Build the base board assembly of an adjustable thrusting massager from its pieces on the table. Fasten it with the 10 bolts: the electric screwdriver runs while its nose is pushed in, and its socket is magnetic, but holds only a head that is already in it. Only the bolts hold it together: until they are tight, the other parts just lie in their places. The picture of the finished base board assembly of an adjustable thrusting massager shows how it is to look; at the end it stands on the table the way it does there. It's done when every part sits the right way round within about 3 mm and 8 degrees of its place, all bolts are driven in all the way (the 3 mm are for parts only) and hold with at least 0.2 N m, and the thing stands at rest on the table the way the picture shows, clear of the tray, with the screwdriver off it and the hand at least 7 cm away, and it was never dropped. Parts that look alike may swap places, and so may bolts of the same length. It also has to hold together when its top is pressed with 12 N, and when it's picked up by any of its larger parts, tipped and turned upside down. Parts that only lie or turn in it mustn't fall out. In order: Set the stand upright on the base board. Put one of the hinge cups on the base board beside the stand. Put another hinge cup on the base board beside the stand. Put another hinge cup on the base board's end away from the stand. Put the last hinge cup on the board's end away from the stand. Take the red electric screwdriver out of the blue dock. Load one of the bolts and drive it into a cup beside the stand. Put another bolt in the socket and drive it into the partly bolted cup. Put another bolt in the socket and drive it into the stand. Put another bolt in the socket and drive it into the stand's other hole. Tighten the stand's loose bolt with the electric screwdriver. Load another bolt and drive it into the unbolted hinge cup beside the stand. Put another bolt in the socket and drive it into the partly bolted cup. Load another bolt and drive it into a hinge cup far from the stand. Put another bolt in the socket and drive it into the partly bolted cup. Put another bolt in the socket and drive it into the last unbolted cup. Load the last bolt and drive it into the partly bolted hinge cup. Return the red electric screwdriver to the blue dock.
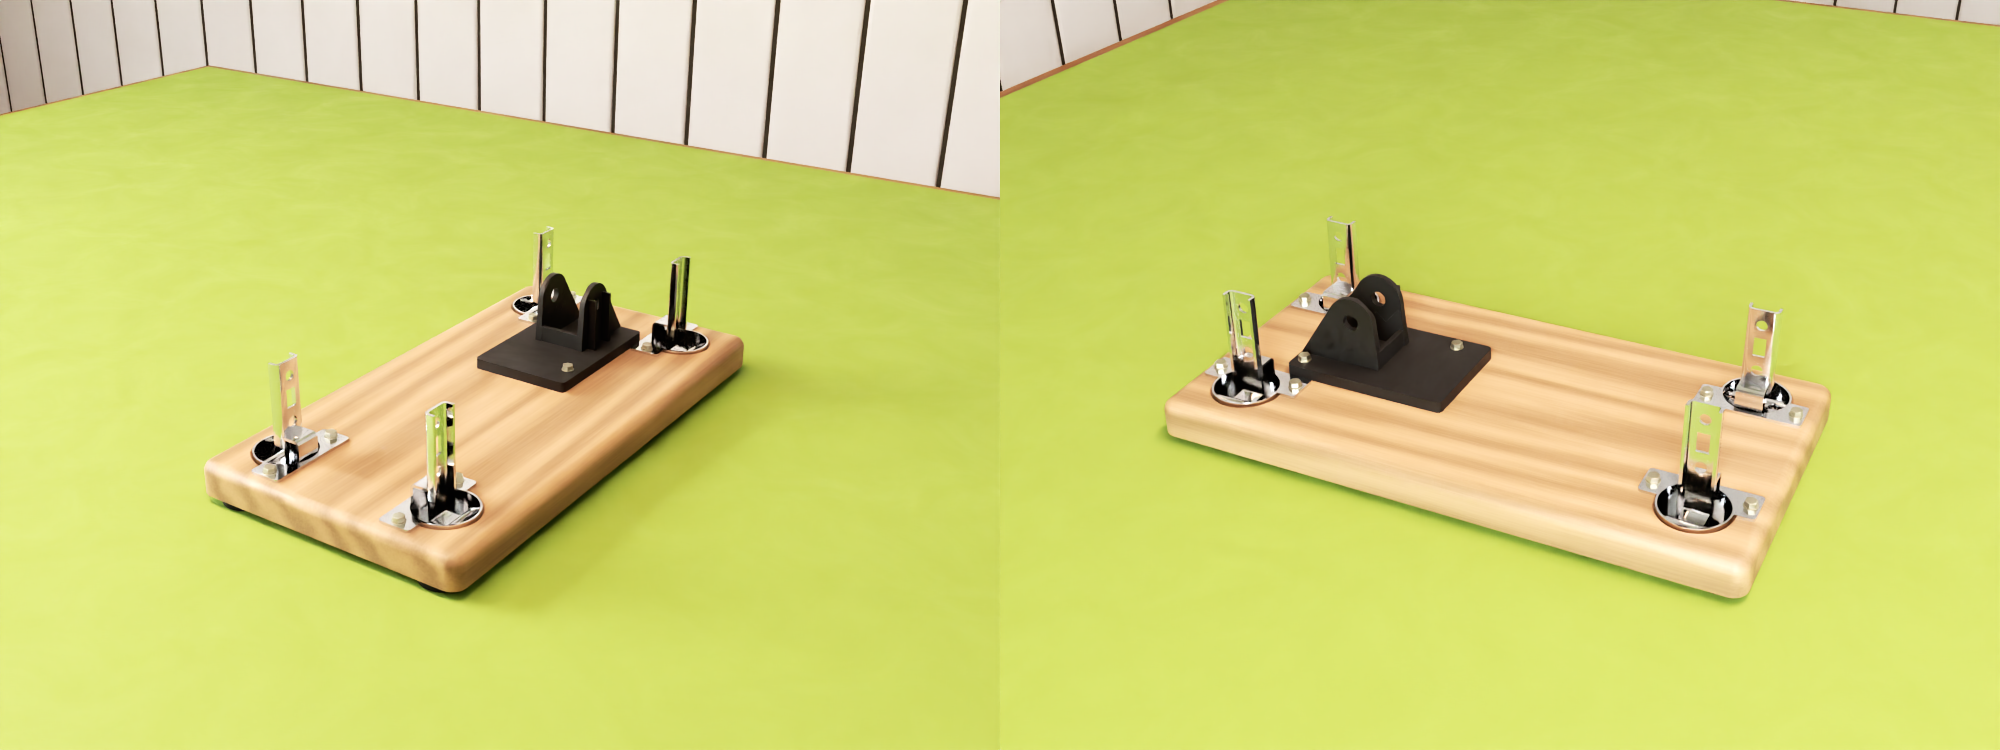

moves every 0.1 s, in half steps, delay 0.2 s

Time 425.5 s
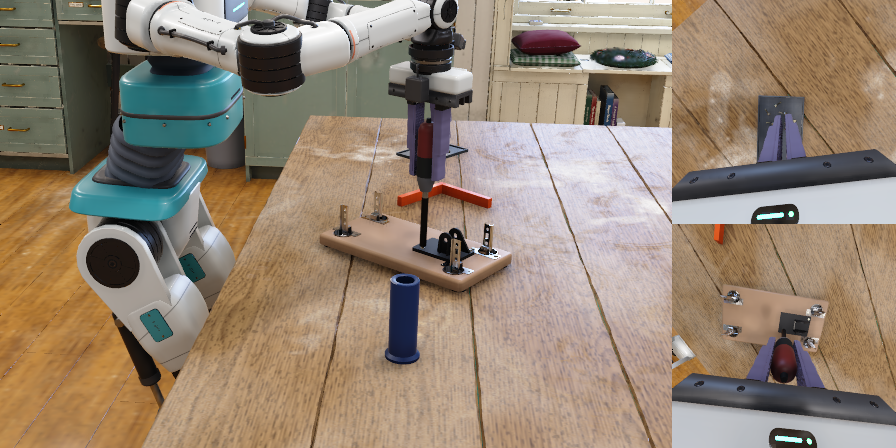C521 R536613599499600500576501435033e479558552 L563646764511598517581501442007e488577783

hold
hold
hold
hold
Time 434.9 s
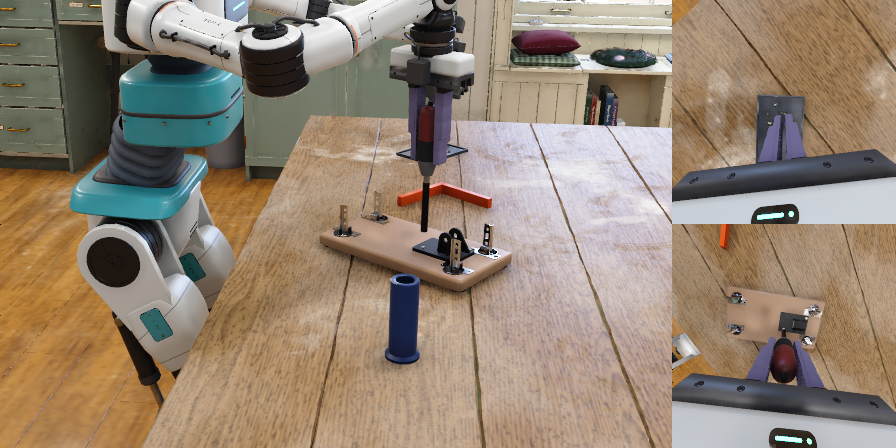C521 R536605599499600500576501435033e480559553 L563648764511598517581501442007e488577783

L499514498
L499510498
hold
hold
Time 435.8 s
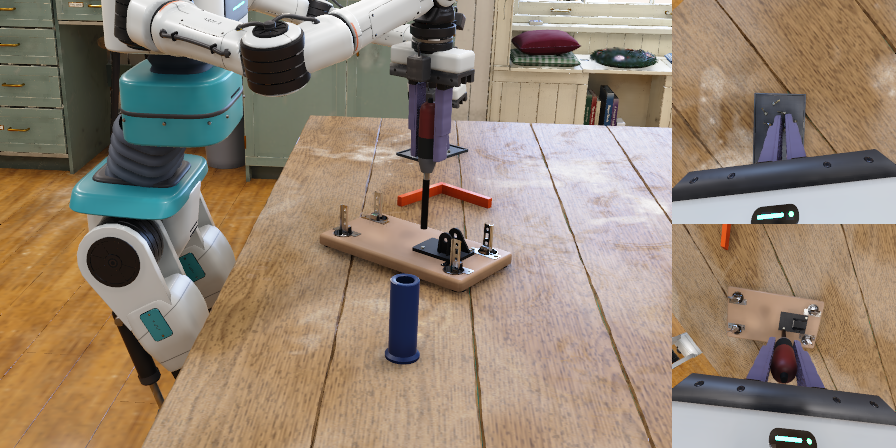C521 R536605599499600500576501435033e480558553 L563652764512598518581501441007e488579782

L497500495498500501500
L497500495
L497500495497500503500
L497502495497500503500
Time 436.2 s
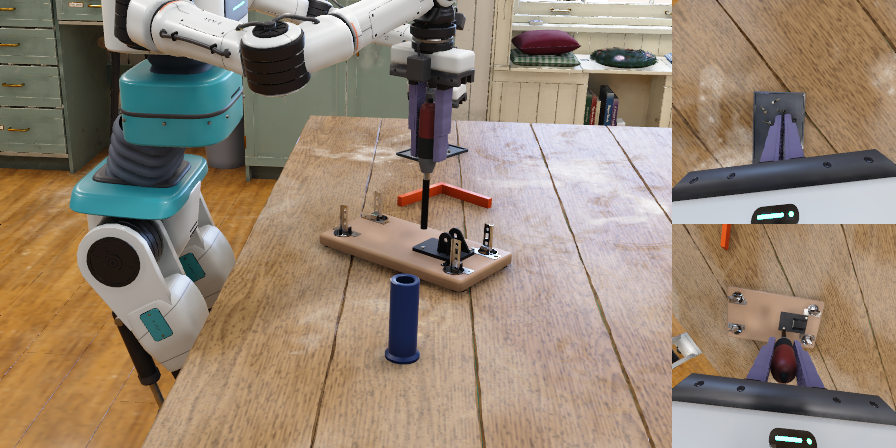C521 R536605599499600500576501435033e480558553 L562652763511598517581501441004e488579782

L497502497489500507500
L498504499481500515500
L502504501476500519500
L503506503477500516500
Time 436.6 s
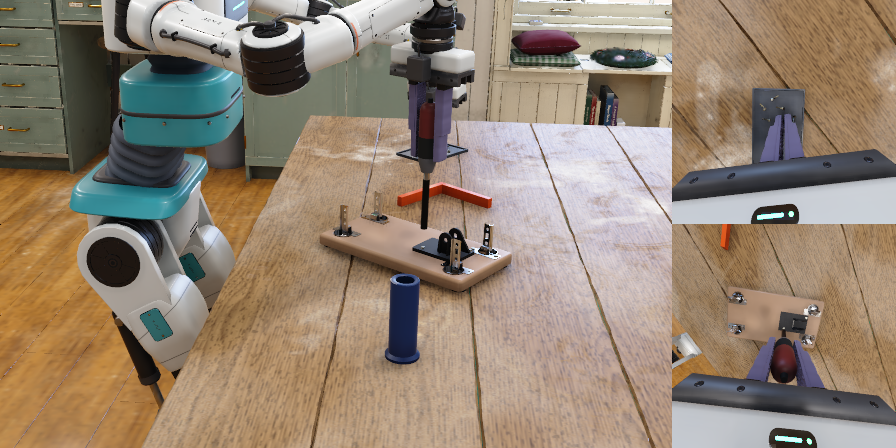C521 R536605599499600500576501435033e480558553 L562653762508599512581501441004e488579782

L501506504486500510500
L501506502
L501506502
hold
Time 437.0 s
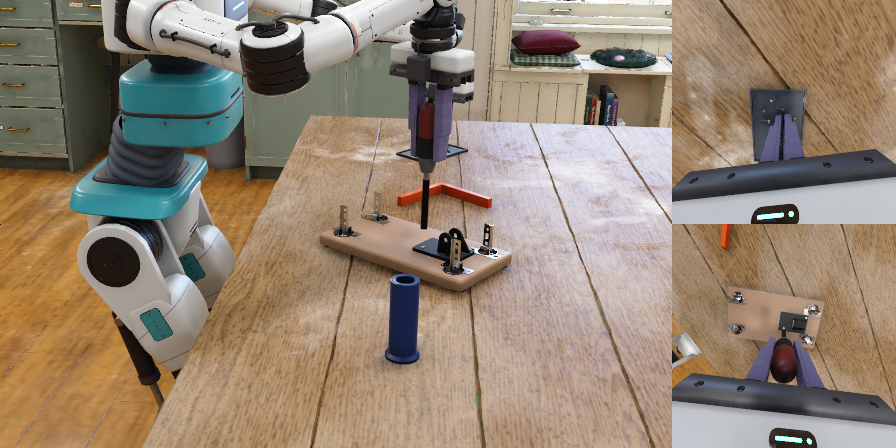C521 R536605599499600500576501435033e480558553 L562653762496600496581501441004e491579779

hold
L499506502500500500495
hold
hold
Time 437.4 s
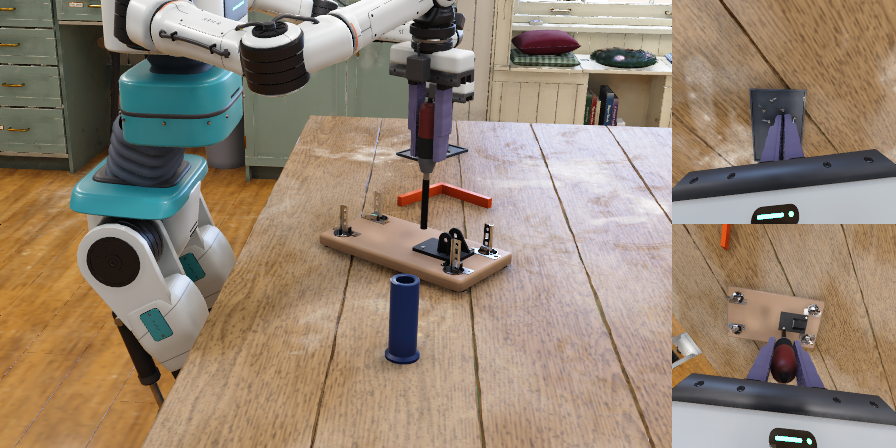C521 R536605599499600500576501435033e480558553 L562653762496600496581501441004e491579779

hold
hold
hold
hold
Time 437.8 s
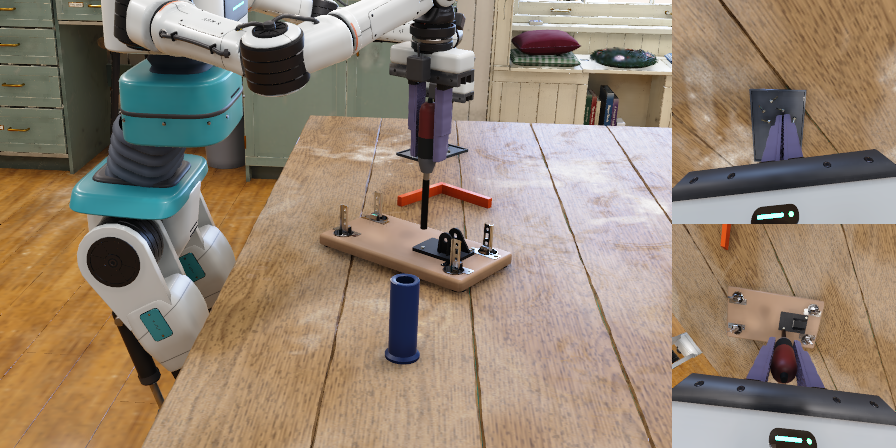C521 R536605599499600500576501435033e480558553 L562653762496600496581501441002e491579779

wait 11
R500490500 L498498501
R500478500e500480500 L497488497500498500500
R499462502e502462499 L492474484492496502500e496496507
R496452507500502500500e504454501 L483466467484494502500
R493454527500512500500e509460510 L468472442471492508500e484506517
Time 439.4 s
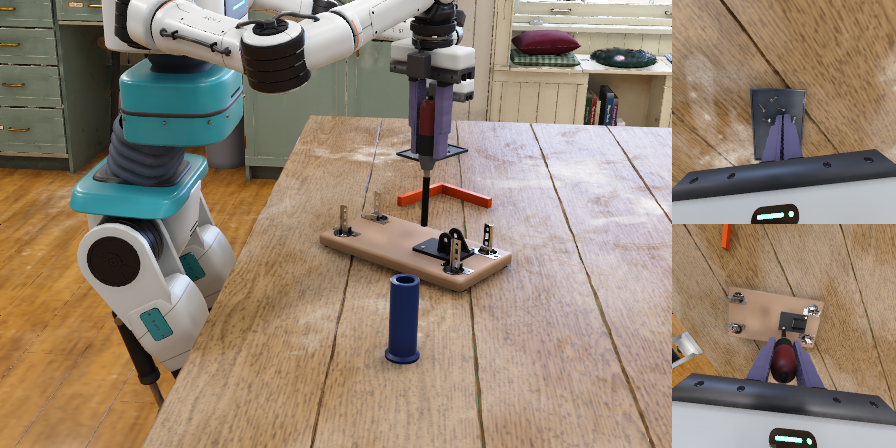C521 R536603599499600500576501435033e480557553 L562652762496600496581501442002e491577779

R488460551500520500500e515456519 L456476418459488511500
R482476573498528501500e522464527 L447488406454486514500
R478482589500534500500 L447484400450486515500
R475490593500536500500 L445486399449486518500
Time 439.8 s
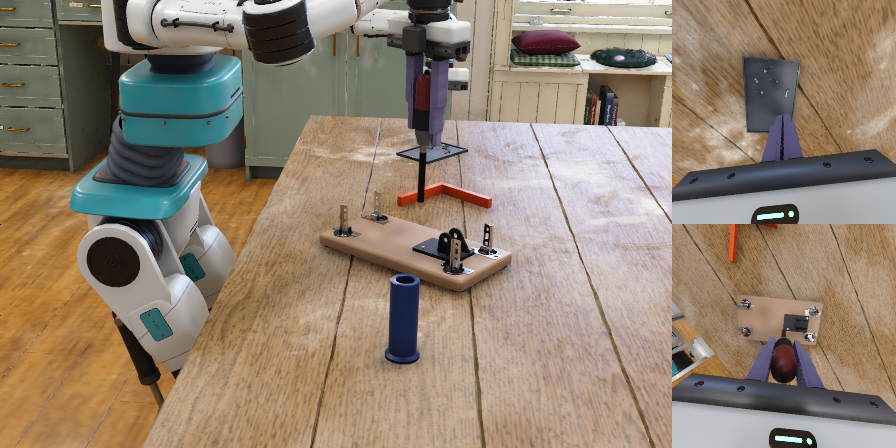C521 R534594605498600500570501429033e482547555 L555647749492597475585493448002e487579783

R479490592500538500500 L442484397451486517500
R477490595500540500500 L442482397451488519500
R475490595502540499500 L445482401450488521500
R473490594502538499500 L447480400450488521500
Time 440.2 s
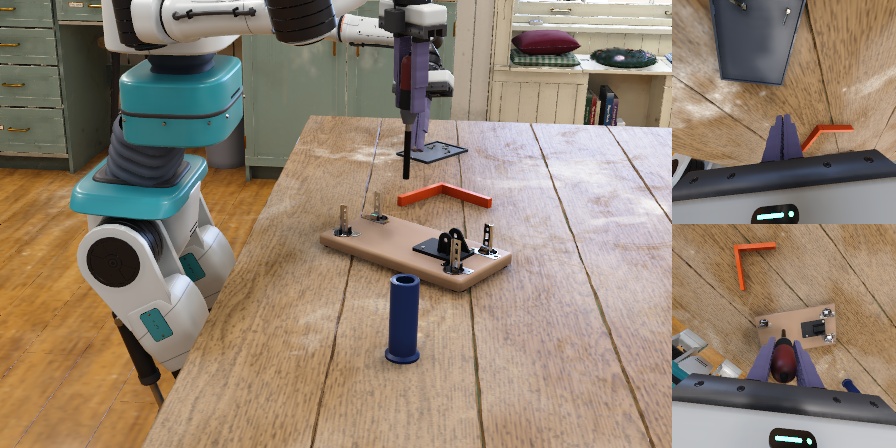C521 R529591626499600500548500412033e490543565 L542643726486580441591487461002e480584786

R473488596500538500500 L447478400452490521500
R474488598500540500500 L448476404452492523500
R474490598502540499500 L450476410452494523500
R475492593502538499500 L451476416456494522500
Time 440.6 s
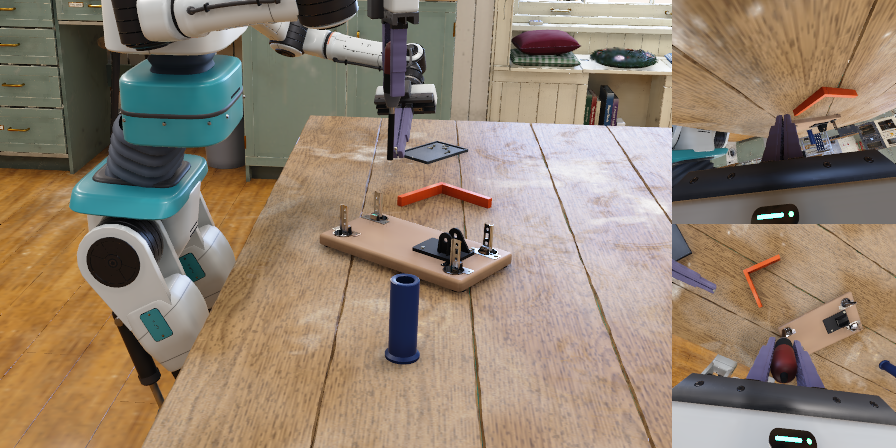C521 R524589648499600500520500402033e497539579 L530639703482550415596490474002e474592785

R474494583500534500500 L455480423462496520500
R482504565500526500500 L467486436472498513500
R489516544502518499500 L478492448485498506500
R495518522502510499500 L486498462
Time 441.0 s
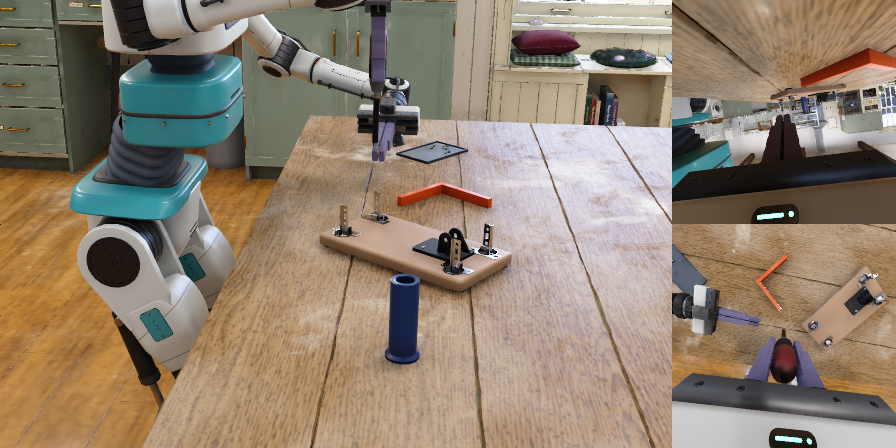C521 R518588669498600500491500400033e501536597 L519633684480516403598499480002e468603780

R498514507 L494502477
R499508502
R500502500 L499500498
hold
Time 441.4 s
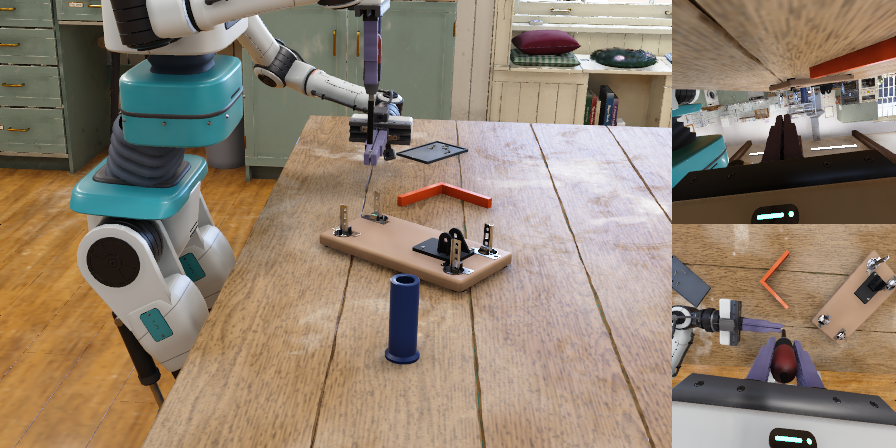C521 R517591676499600501482500402033e502537602 L516632675481509402598500481002e467607777

hold
hold
hold
L500500500500500500509
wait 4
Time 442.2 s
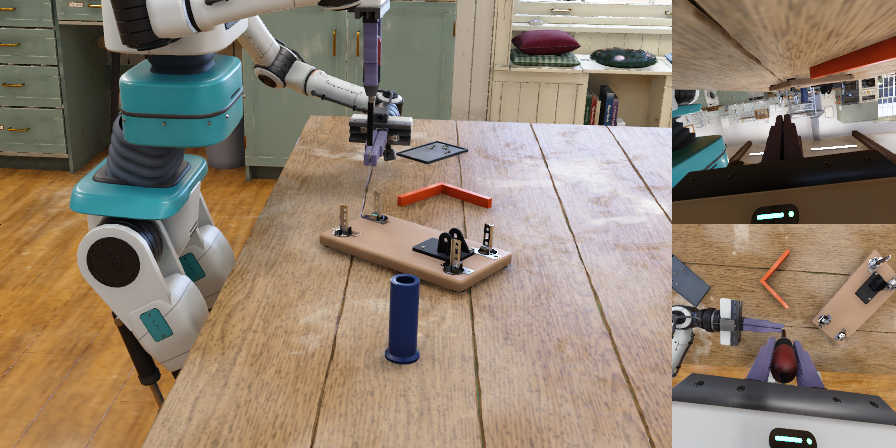C521 R517592676499600501482501402033e502537602 L516632675481509402598500481002e467607777

L500498500500500500509
hold
L500500500500500500509
hold
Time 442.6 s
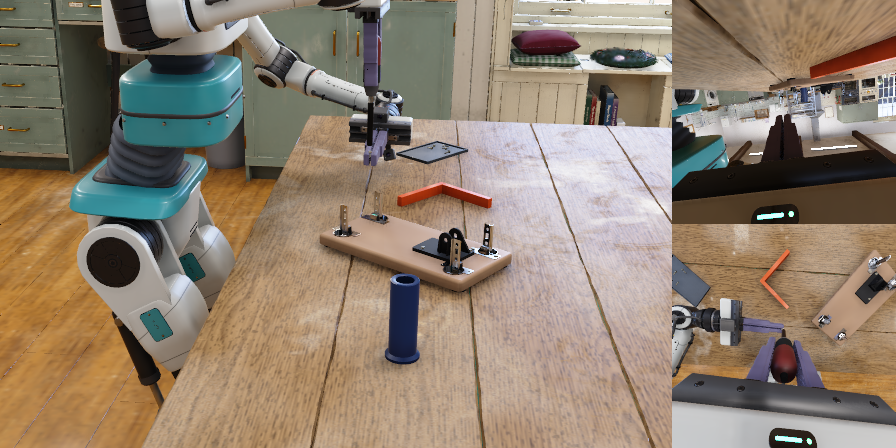C521 R517592676499600501482501402033e502537602 L516632675481509402598500481003e467607777

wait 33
R500500500
R500506500
R501512502
R501514502
R501510502
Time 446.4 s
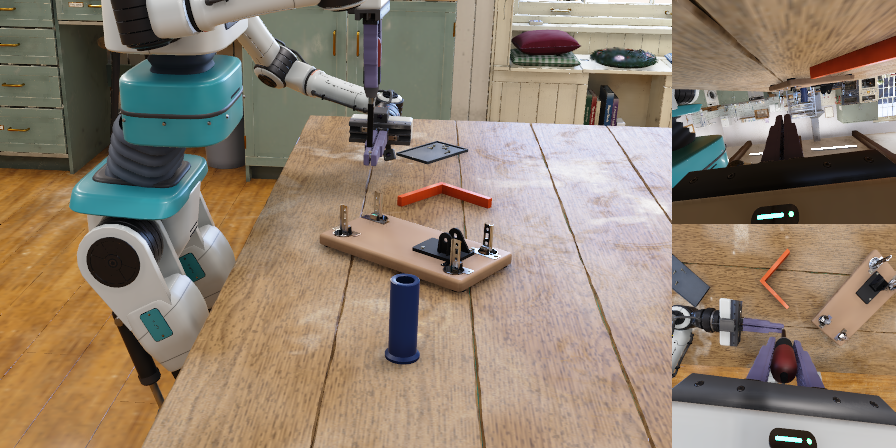C521 R517593676499600501482501402033e502537602 L516632675481509402598500481003e467607776

R500508500
R500508500 L500498500498500501500
R500506500 L501496498492500502509
R500504500 L501496496490500501500
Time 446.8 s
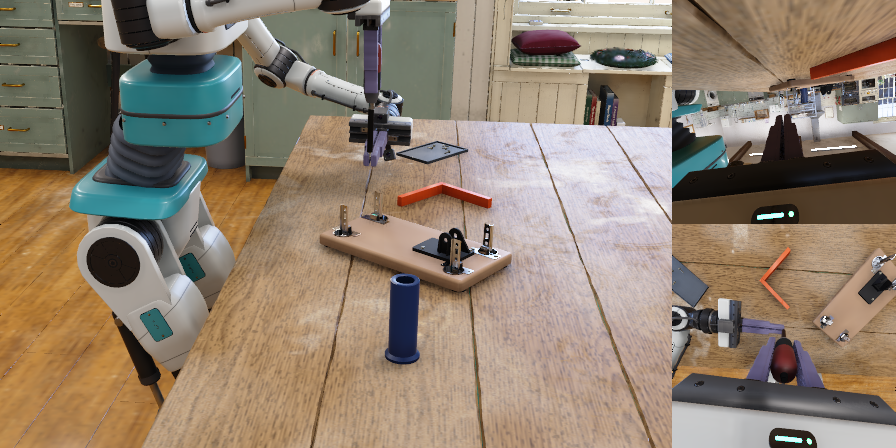C521 R517595676499600501482501402033e502539602 L516633675481509402598501481003e467607777

R499502502 L499496498492500500500
hold
R499502504
hold
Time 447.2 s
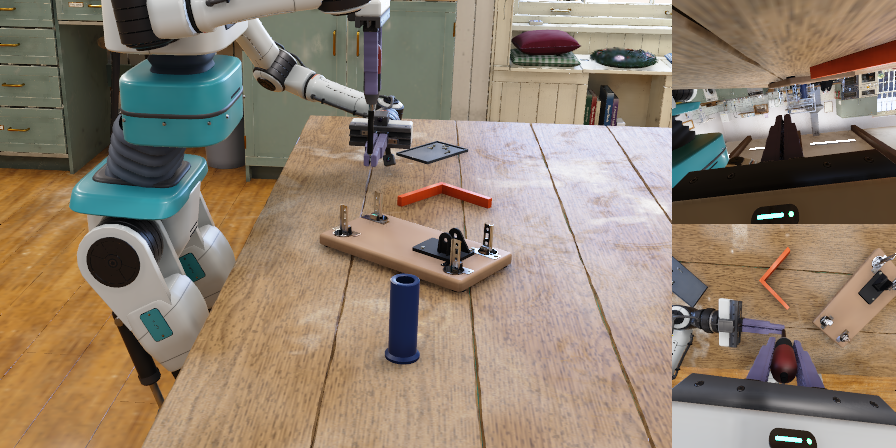C521 R517596676499600500482500402033e502539602 L516633675481504402598500481003e466608775

R501502504
hold
R499506502502500499500
R500512500
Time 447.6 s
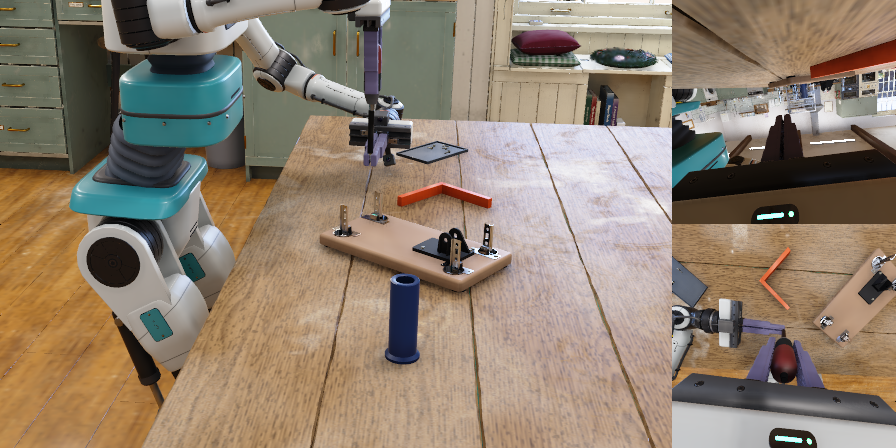C521 R517596677499600500482500402033e502539603 L516632675481504402598500481003e466608775

R500512500
R500512500
R500512500
L499498498
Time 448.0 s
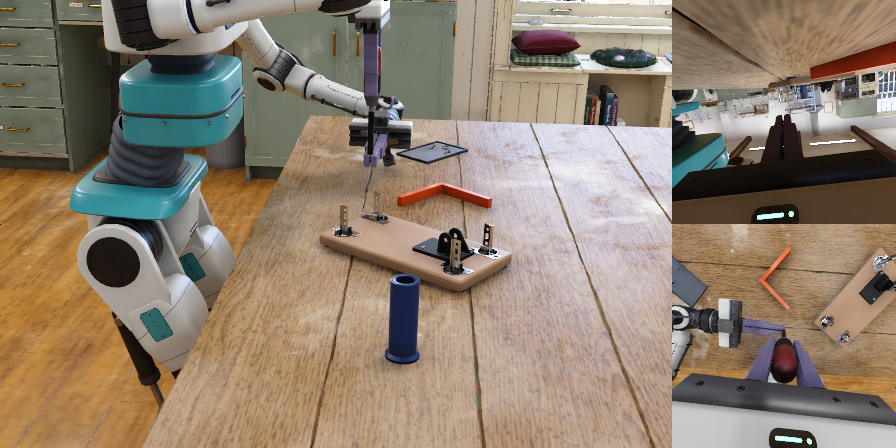C521 R517597676499600500482500402033e502539603 L516633675481504402598500481003e466608775

R502508499
R502506501 L500494500
R500502500
R499498498 L500496500
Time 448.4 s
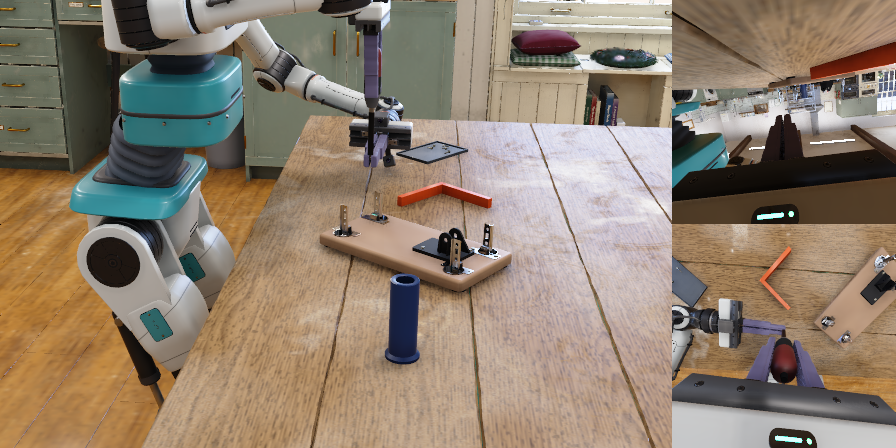C521 R517598677499600501482501402033e503540602 L516633674481504402598500481003e466608775

R500498500500500500500 L500500500
hold
hold
hold
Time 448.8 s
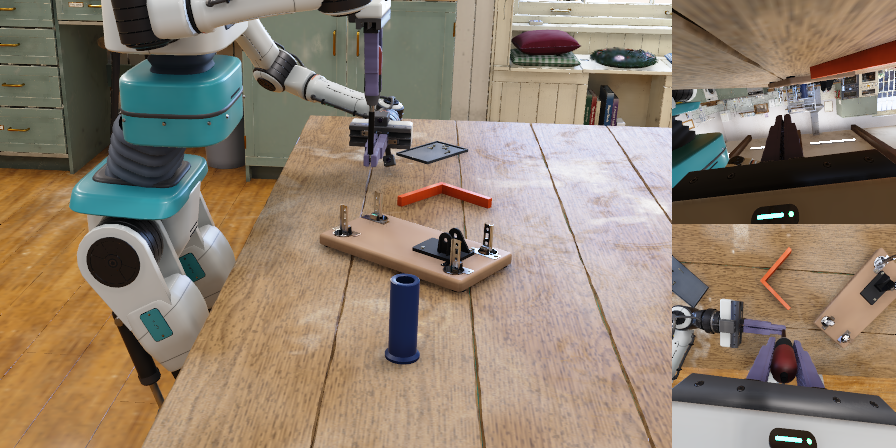C521 R517597677499600501482501402033e502539602 L516633674481504402598500481003e466608775

hold
L500498500
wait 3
R500500500 L502496499
R500498500
R500496500
R500494500
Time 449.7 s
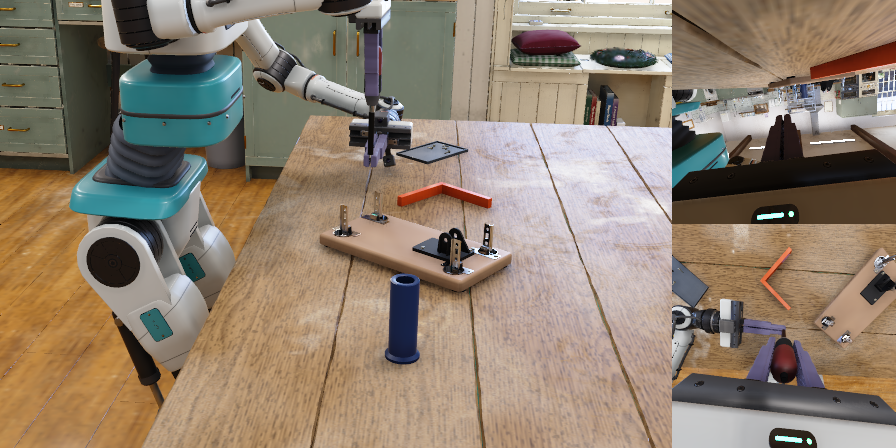C521 R517597677499600501482501402033e502539602 L516633674481504402598500481003e466608775

hold
hold
hold
hold
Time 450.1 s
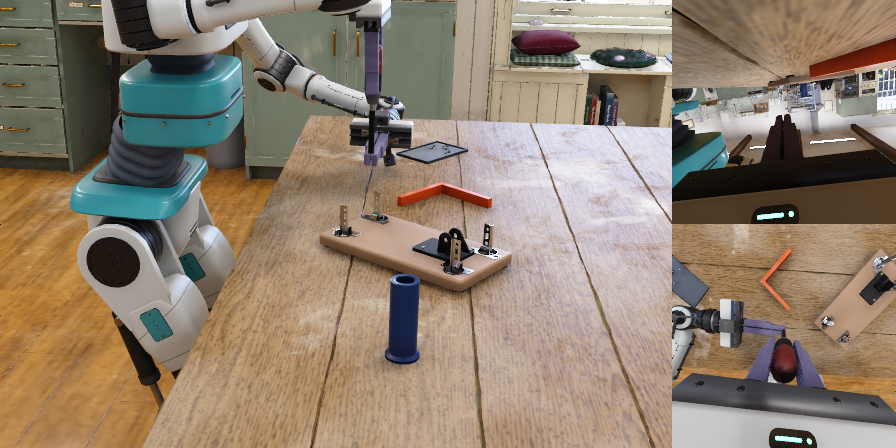C521 R517596677499600501482501402033e502539602 L516632674481503402598500481003e466608774

hold
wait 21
R498498501
R498502501 L500500500500500500515
L500500500500500500513
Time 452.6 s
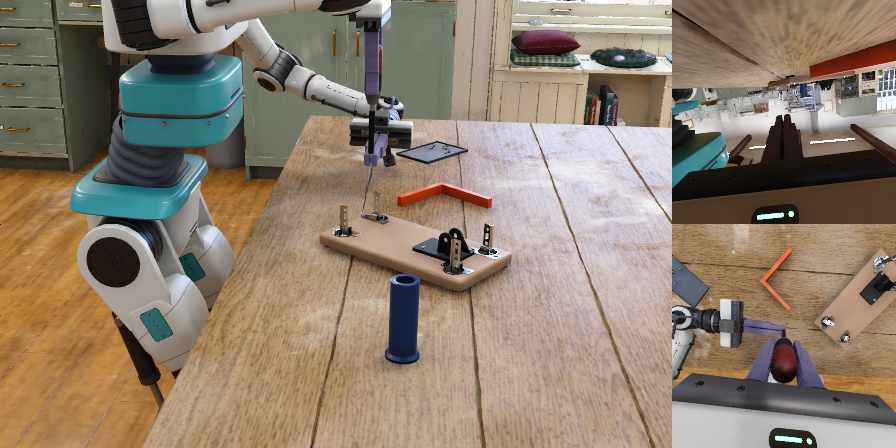C521 R517596677499600501482501402033e502539602 L516632674481503402598500481003e466608774

R500500500501500502500
hold
hold
hold
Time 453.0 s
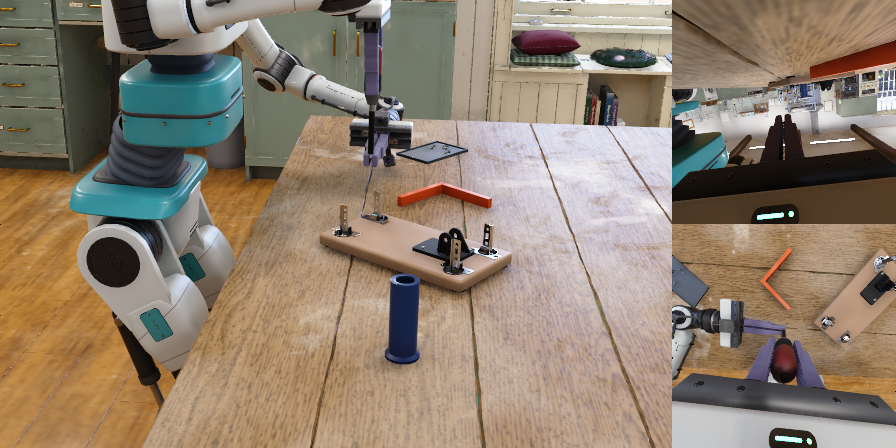C521 R517596677499600501482501402033e502539602 L516632674481504402598500481015e466608774

hold
hold
hold
hold
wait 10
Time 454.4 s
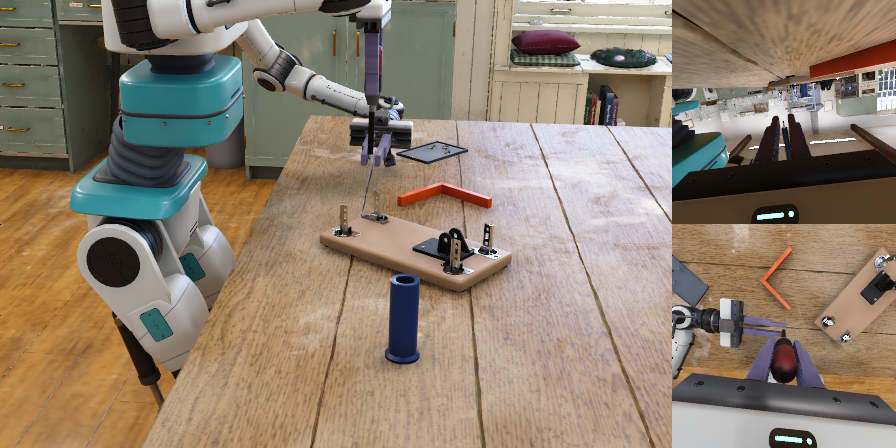C521 R517596677499600501482501402033e502539602 L516632674481503402598500481016e466608774

hold
hold
hold
hold
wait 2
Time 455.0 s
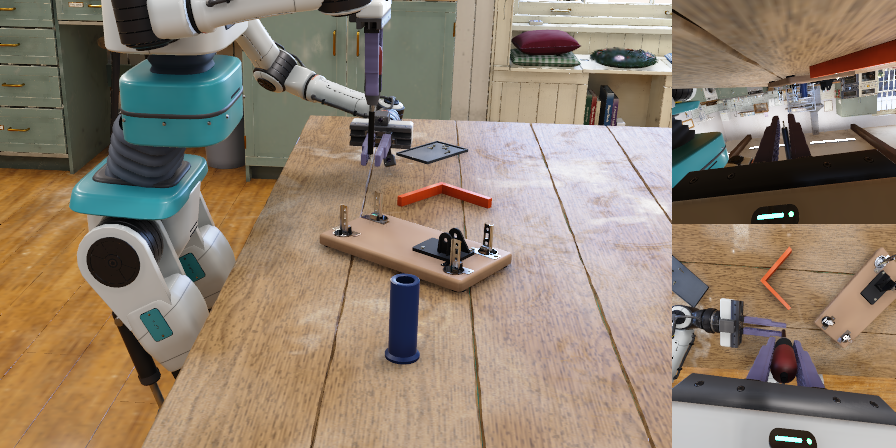C521 R517596677499600501482501402033e502539602 L516632674481503402598500481016e466608774

hold
hold
hold
hold
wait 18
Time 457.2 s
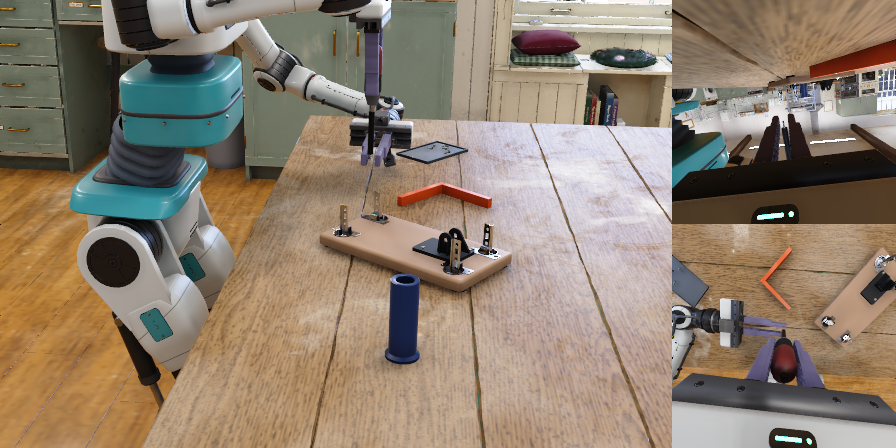C521 R517596677499600501482501402033e502539602 L516632674481503402598500481016e466608774

hold
R499494496 L502500506
R502488491 L505500517502500501500
R507482473500498500500 L512502538512502505500
R515482453500496500500 L521506558526504512500
R523488430500494500500 L534510576542506518500
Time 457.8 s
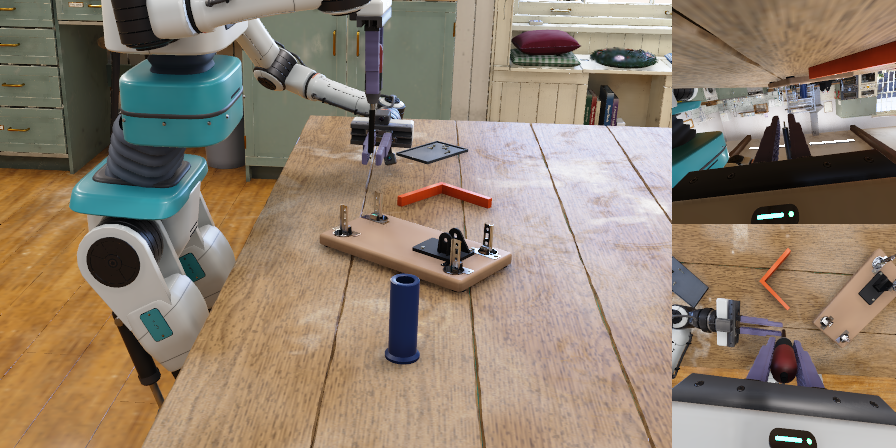C521 R518595675499600501482501402033e502539602 L517632677480505402598502480016e466608775

R528494410500492500500 L542510588556506523494
R529498404500492500500 L548512597564504525500
R529498404498492501500 L550514603568500524500
R529498404498492501500 L551512607572498521500
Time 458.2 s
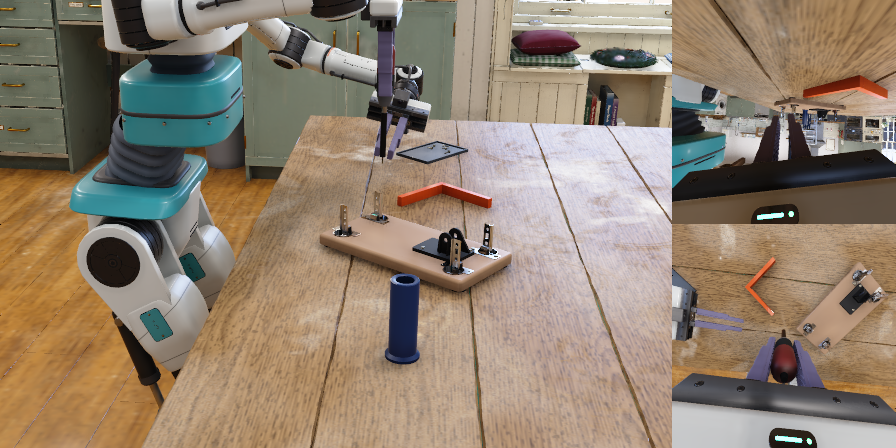C521 R523593658499600502487501401033e500539589 L525634695474535410595523481016e474596781

R529500404498492501500 L553512608572494516500
R528502402500492500500 L553510606572490514500
R529502404500492500500 L551508609571488510500
R529500404499492498500 L555508608572488506500
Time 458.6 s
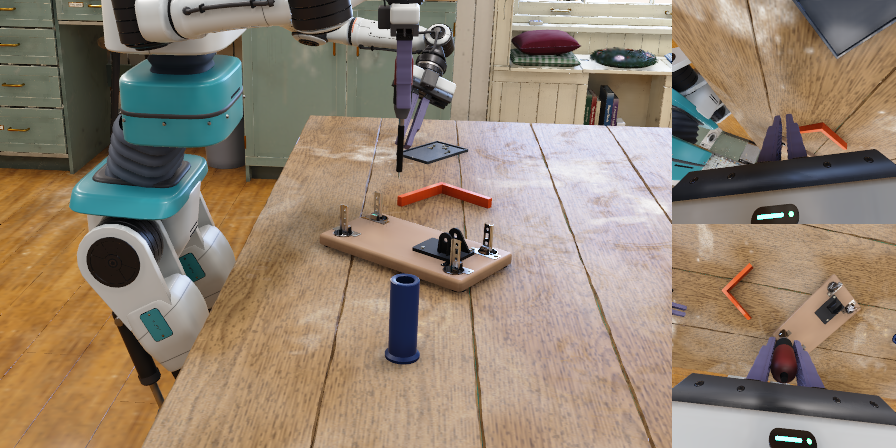C521 R529593636499600501494501400033e494541573 L536636719468572439590543503009e488583780

R529500404498492499500 L557508607573486502500
R529500404498492501500 L557506607572484498500
R531500405500492500500 L557504607572482491500
R532500407500492500500 L555504599567484489500
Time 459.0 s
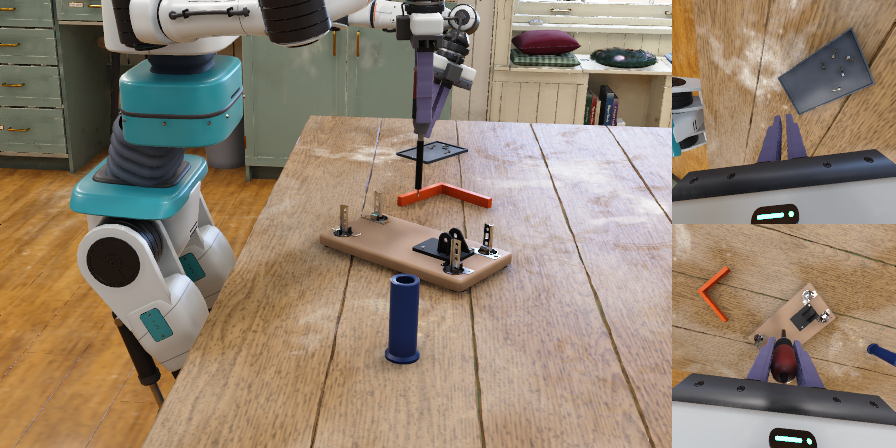C521 R536594614499600501500501400033e487543561 L549637743469593481586536536009e499573772

R530500408498494501500 L549508586559488489500
R525508421498494499500 L537520563545492488500
R516518444 L522532536527496491500
R510530468499498498500 L508534516512500497500
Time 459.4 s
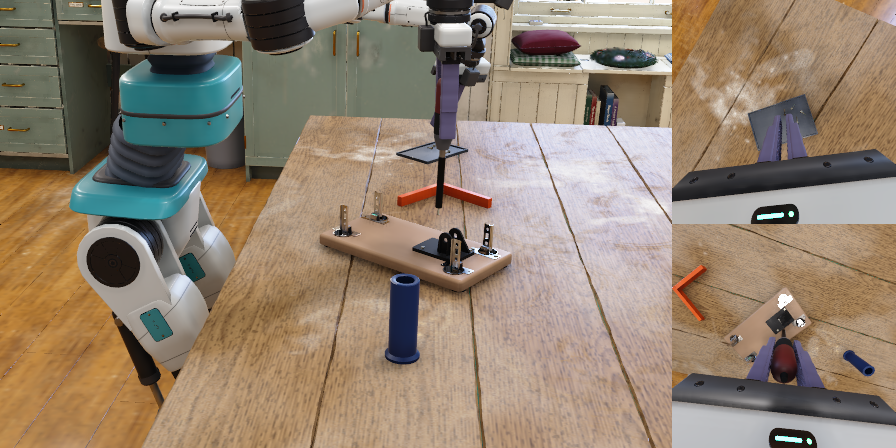C521 R543595593498600501506501400033e481545554 L560639764475594523581508558009e506568762

R505542486500498500500 L503526503
R501546496 L501514498
R502542499
R500532500 L500502500
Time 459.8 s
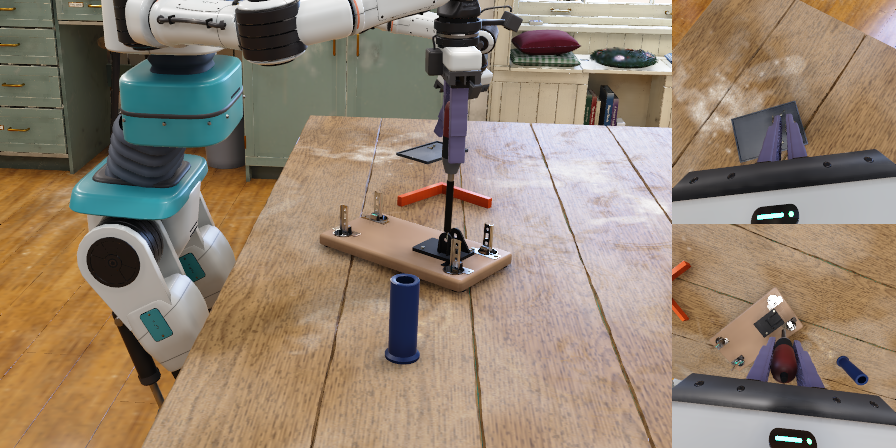C521 R544603587499600501508501400033e479548552 L562645767477592530581501559009e508570758

R500520500
R500510500
hold
hold
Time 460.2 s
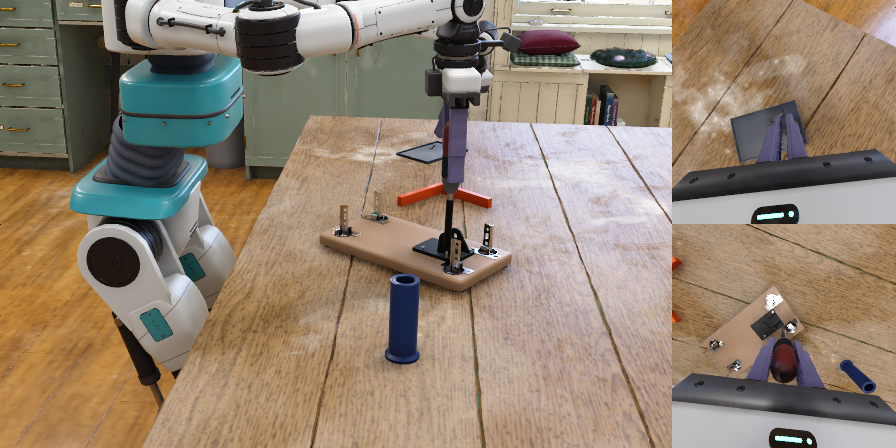C521 R545609587499600501508501400033e479551551 L562645767477593530581501559009e508571758

hold
hold
hold
hold
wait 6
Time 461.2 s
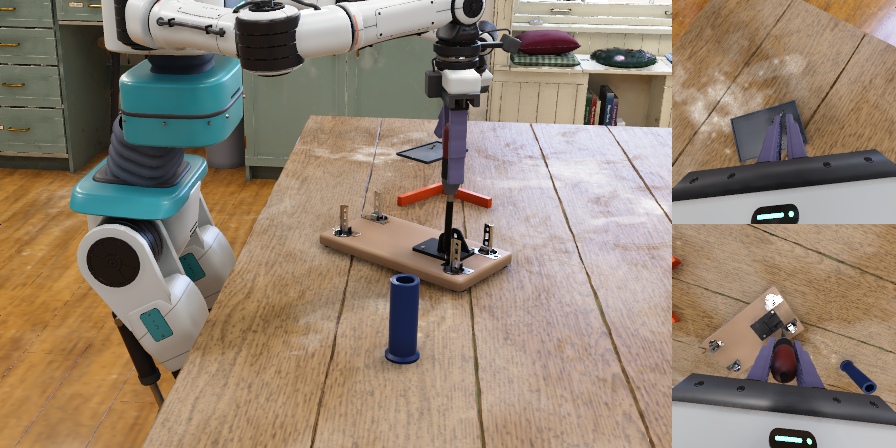C521 R545610587499600501508501400033e479552551 L562645767477593530581501559009e508571758

hold
hold
hold
hold
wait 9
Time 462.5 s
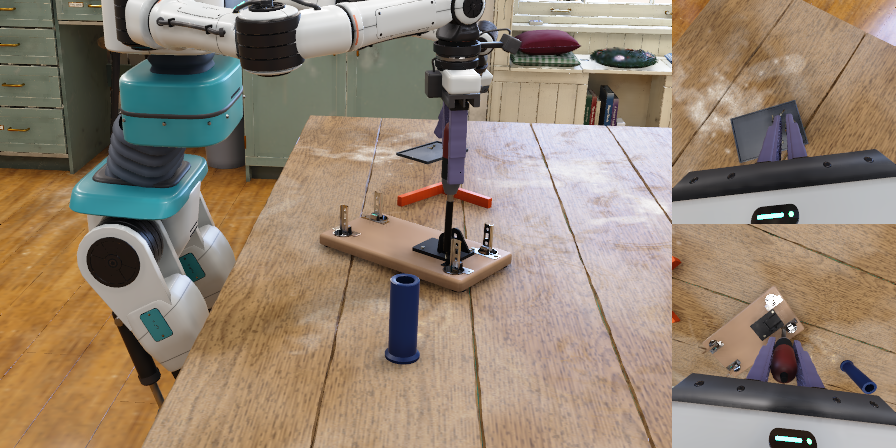C521 R545610587499600501508501400033e479552551 L562645767477593530581501559009e508571758

hold
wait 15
R501502502
R502510501
R502512501
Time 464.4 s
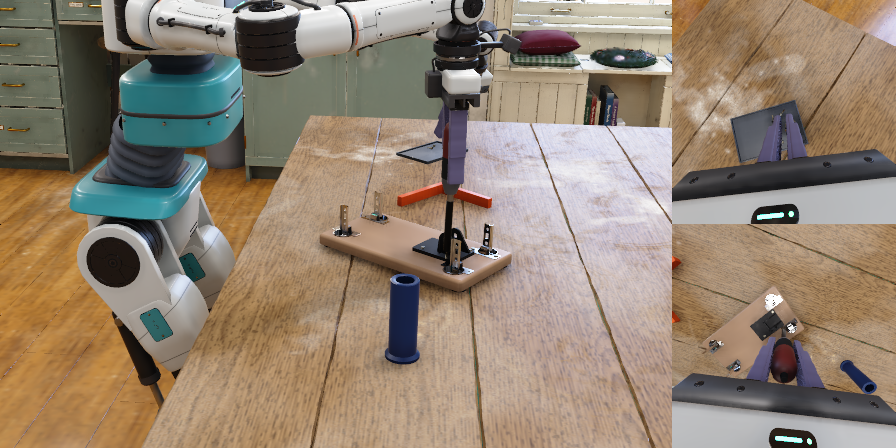C521 R545610587499600501508501400033e479552551 L562645767477593530581501559009e508571758

R504508501
R502504501
R501502502
R497502503
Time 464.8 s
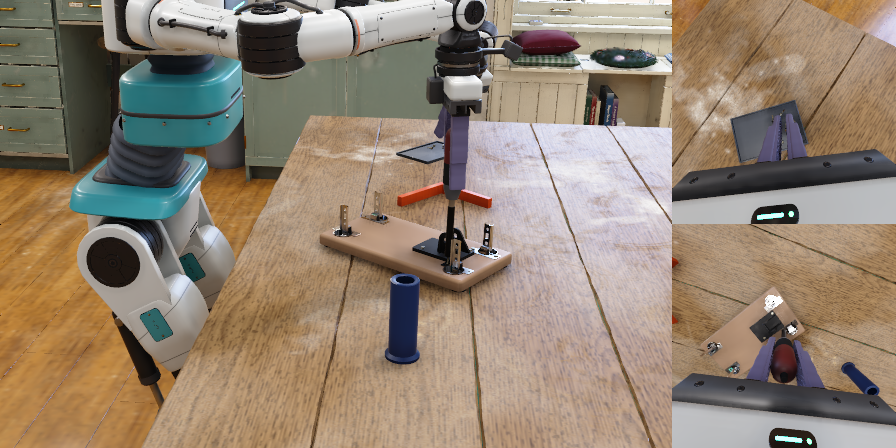C521 R546612587499600501508501400033e479553552 L562645767477593530581501559009e508571758

R495500503
R496500499
R497500497
R497500497
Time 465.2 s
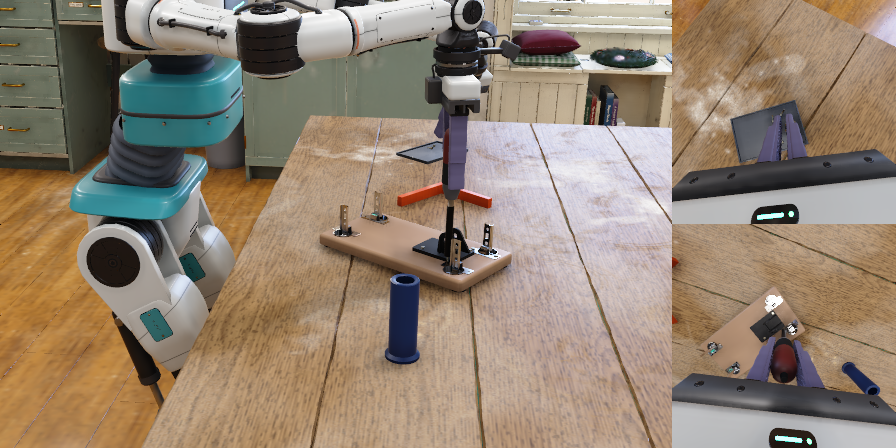C521 R545612588500600500508500400033e479553551 L562645767477593530581501559009e508571758

R499500496
R501500498
R504500499
hold
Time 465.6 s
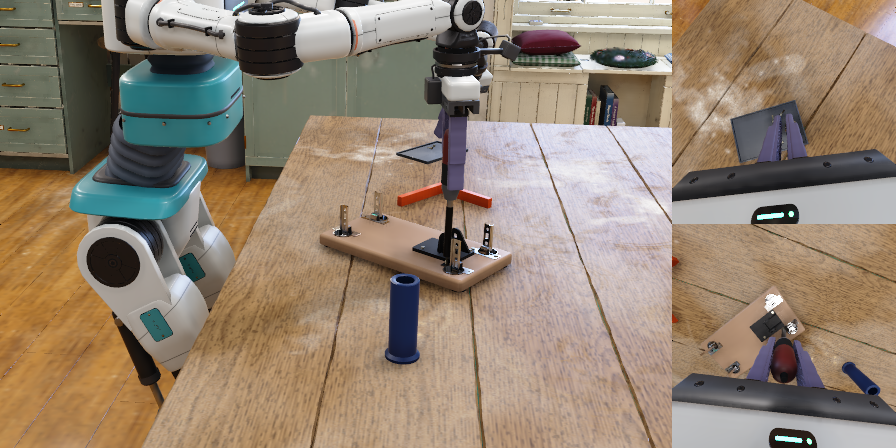C521 R545612587499600501508501400033e479553551 L562645767477593530581501559009e508571758

R502498501
R501498504
R499498504499500498500
hold
